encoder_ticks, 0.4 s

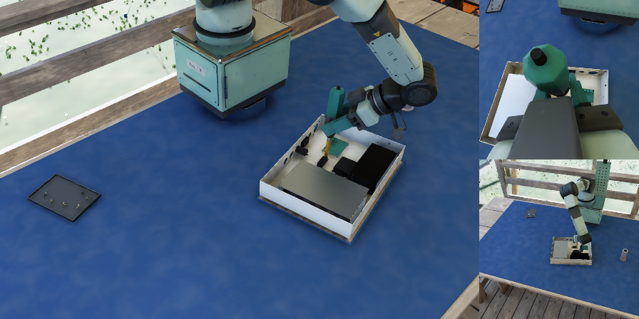R joints 12 64 35 95 -38 86 -166, 357 -7 131, -65 -38 -66, -50 87 0, 38. Camera 876 -760 830, -55 49 -68, 67 74 0
2183,2776,2445,3124,1620,3032,155,38

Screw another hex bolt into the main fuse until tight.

2183,2779,2445,3126,1618,3025,156,28
